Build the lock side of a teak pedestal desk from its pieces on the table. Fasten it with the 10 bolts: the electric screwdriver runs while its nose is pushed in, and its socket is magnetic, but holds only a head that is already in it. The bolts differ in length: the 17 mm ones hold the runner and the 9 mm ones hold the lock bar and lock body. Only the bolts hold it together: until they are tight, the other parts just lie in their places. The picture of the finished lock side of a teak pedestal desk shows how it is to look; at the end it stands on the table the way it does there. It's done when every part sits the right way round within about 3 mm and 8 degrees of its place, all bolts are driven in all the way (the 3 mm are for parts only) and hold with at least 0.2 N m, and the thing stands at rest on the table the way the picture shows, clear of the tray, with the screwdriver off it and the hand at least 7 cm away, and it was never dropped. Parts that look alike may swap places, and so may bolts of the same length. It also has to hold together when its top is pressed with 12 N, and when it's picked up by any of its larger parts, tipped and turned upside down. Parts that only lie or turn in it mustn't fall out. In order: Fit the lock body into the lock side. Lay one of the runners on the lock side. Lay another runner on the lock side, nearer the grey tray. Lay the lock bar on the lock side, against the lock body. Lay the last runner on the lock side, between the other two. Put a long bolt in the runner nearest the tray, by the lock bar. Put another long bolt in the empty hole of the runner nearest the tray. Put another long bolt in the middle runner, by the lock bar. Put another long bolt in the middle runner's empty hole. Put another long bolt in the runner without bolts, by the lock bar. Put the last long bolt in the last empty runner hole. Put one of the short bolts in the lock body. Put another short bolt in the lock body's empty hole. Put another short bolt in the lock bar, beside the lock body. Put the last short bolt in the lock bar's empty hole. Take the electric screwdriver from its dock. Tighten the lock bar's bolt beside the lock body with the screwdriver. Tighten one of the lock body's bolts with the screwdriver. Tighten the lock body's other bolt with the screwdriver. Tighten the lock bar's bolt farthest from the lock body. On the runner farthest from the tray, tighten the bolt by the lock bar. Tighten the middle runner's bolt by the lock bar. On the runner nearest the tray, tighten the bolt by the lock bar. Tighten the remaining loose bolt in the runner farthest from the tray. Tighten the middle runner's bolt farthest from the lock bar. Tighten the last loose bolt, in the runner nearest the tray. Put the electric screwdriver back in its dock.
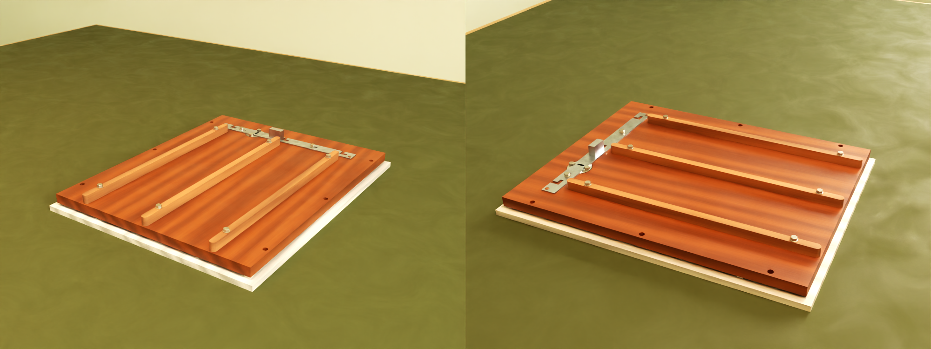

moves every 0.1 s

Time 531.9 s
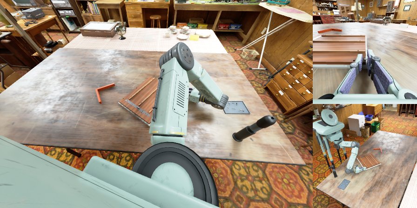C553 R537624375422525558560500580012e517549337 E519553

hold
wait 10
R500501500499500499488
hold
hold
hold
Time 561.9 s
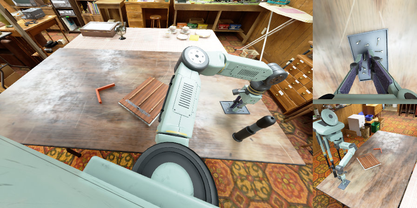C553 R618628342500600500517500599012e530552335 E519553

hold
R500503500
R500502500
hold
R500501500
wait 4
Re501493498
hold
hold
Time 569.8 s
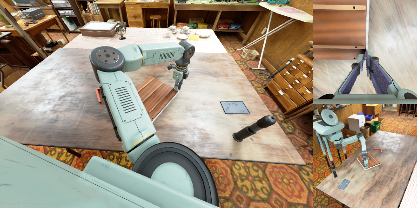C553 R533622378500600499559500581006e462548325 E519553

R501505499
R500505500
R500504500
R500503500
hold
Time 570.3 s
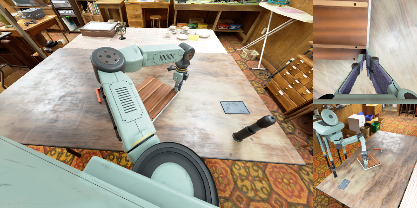C553 R533623378500600499558500582006e462548325 E519553

R500502500
R500501500
hold
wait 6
Re502491499
hold
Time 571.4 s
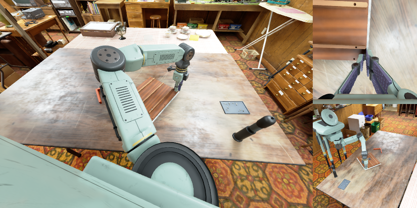C553 R533624378500600500558500582006e462547325 E519553

hold
R500501500500500500506
hold
R500501500
hold
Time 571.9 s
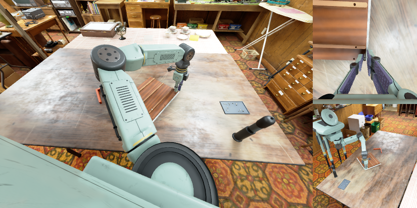C553 R533624378500600500558500582012e463546325 E519553

hold
R500500500502500502500
R500499500504500505500
R500498499507500510500e510493502
R501497499509500513500e512498505
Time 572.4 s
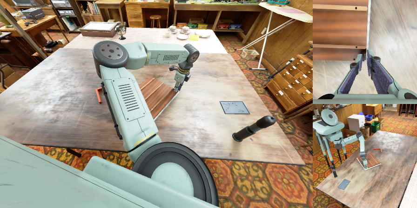C553 R534623378490599507558500582013e465544325 E519553

R502498499510500514500e515501508
R502499499511500515500e516502509
R502500499511501515500e518505510
R503500498510501515500e519506510
R502500498510500514500
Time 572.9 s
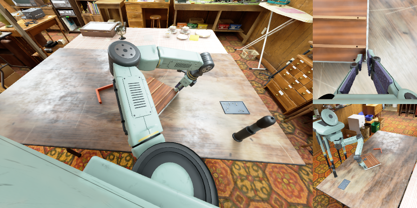C553 R535623377465590525558501581012e474546330 E519553

R502500498511500514500
R502500498511501515500
R503501498510501515500
R503501498510500514500
R502501498511500514500
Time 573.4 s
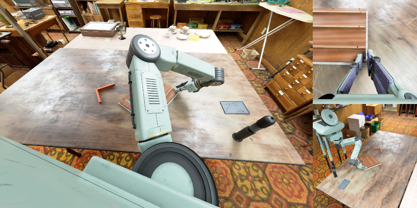C553 R536623376443572541559500581013e488543333 E519553

R501501499511501514500
R502501499511501515500e533501504
R503501499511500515500
R503501499511500514500
R501501498510500514500
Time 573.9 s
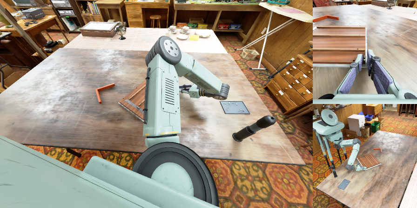C553 R537623376428545553560500580012e505545336 E519553

R501501498510501514500
R502502499509501512500e526508501
R501501499507500508500
R500500500504500504500
R500500500501500502500
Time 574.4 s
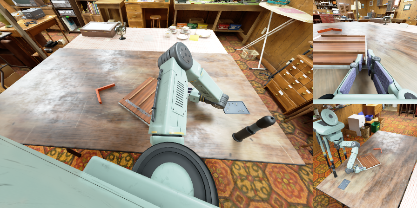C553 R537624375423526558560500580013e516549337 E519553

R500500500
hold
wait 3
R500501500
R500502500
R500503500
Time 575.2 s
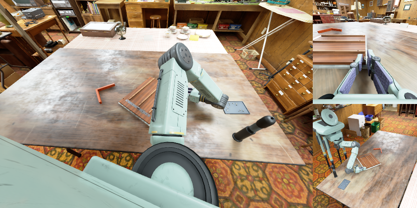C553 R537624375423526558560500580012e516550337 E519553

R500503500
R500503500
hold
hold
hold
hold
R500502500
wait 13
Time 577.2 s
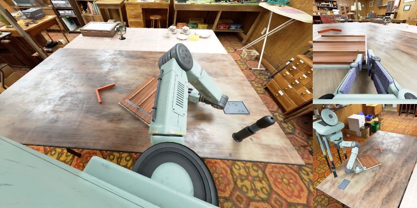C553 R537624375423525558560500580013e517550337 E519553

R500502500499500499488
hold
hold
hold
hold
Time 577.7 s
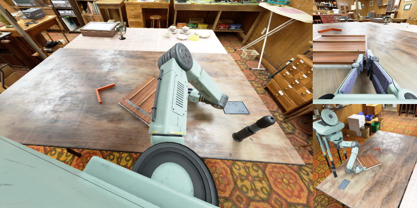C553 R537624375423526558560501580006e516550337 E519553

hold
hold
hold
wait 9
R500501500
R500499500498500497500
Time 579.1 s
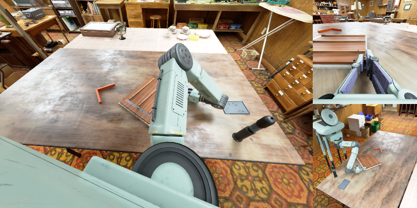C553 R537624375423526558560500580006e516550337 E519553

R500496501496500494500
R500492501493500491500
R499489501491500488500
R498487501489500486500
R497488501489500486500e469478491
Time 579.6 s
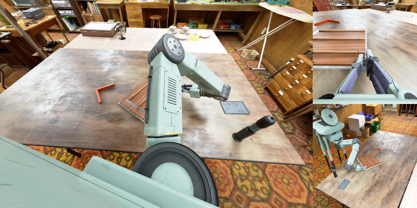C553 R537620375429547553560500580006e505542335 E519553

R496489502489500486500
R496492502489500486500
R494494502489500485500e460501495
R493496502489500486500e458510497
R492498503489500486500
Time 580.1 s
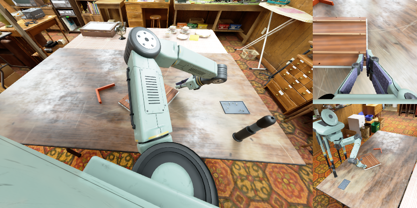C553 R534616376445573541560500580006e486538331 E519553

R493498503489500486500
R493498502489500486500
R493498502489500486500
R493499502489500486500
R493499502489500486500
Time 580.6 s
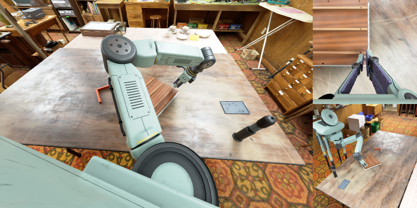C553 R531615377467591524560501580006e470542327 E519553

R492499502489500485500
R492498502490500486500
R493498501490500486500
R493499502489500486500
R492501502489500486500
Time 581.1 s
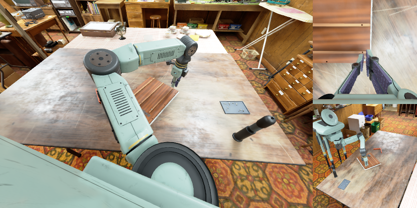C553 R527614378490599508561500579006e458549323 E519553

R493502502490500487500
R492505501492500489500
R493506500494500493500
R495507500
R497506500
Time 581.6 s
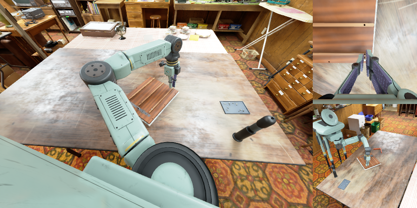C553 R523616379509599493561500579006e452557321 E519553

hold
hold
hold
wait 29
R500500500500500499500
R499501501500500498500
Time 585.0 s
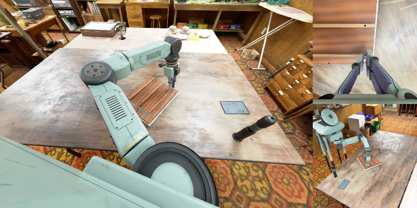C553 R523617379509599493561500579006e452557321 E519553

R499502502500500496500
R499503501
R500503500
R501504500
R501504500
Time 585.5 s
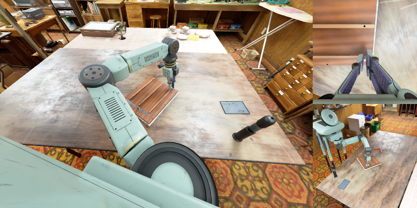C553 R522618379512599493561498579006e451559320 E519553

R500505501
R500505501
hold
hold
hold
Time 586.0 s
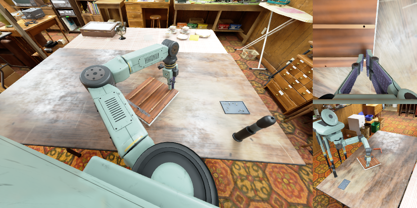C553 R523620379512599493561498579006e451560320 E519553

hold
hold
hold
hold
hold
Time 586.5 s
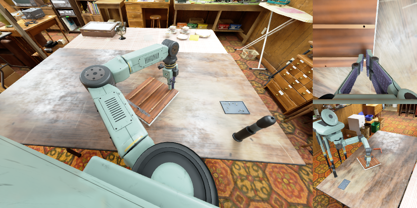C553 R523620379512599493561498579006e451560320 E519553

R501501499
hold
hold
R500502500
hold
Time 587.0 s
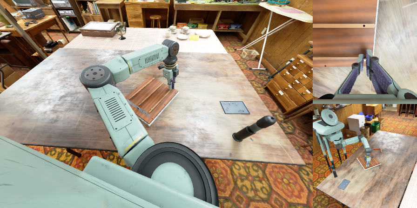C553 R523620379513599493561498579006e451560320 E519553

R500501500
hold
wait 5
Re501493499
hold
hold
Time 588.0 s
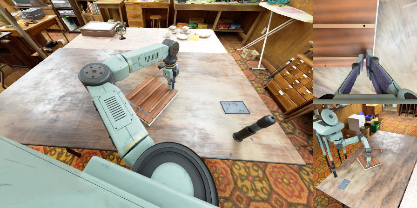C553 R523620379512599493561498579006e451558320 E519553

R500501500499500500500
R499501500
hold
hold
hold
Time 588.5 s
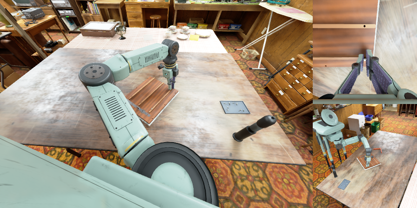C553 R523620379512599492561498579006e451558320 E519553

R500501500
hold
hold
hold
hold
hold
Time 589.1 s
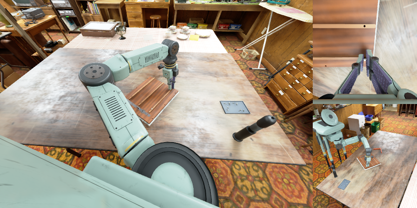C553 R523620379512599493561498579006e451558320 E519553

Re502492500
hold
R500501500500500501514
R500501500500500501505
hold
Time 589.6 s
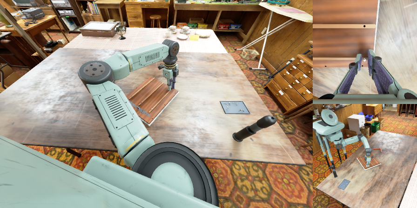C553 R523621379512599492561499579014e452556320 E519553

hold
hold
hold
hold
hold
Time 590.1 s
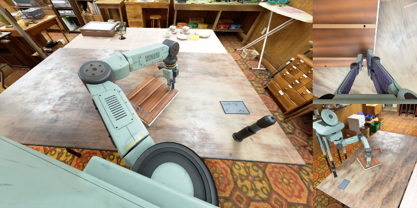C553 R523621379512599493561499579011e452556320 E519553

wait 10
R501498500
R502494499
R506490498500501500508
R514488496500505500500
R524489494500509500500
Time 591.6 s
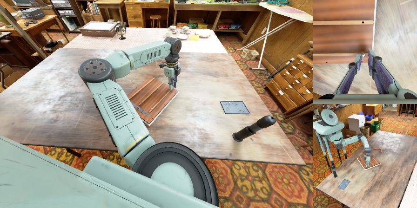C553 R524618379512599492562499579018e453554321 E519553

R534495490501513501500
R541499487501517502500
R545501485501519502500
R547501485501519501500
R545501485502519501500
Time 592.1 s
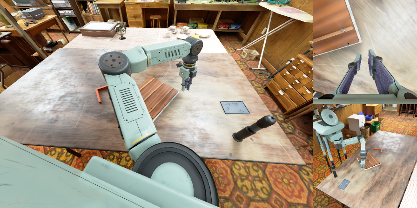C553 R547616372506599491583500555019e467553329 E519553

R545501485502519500500
R546500485502519500500
R546500486502519500500
R548501486502519501500
R546502487502518501500
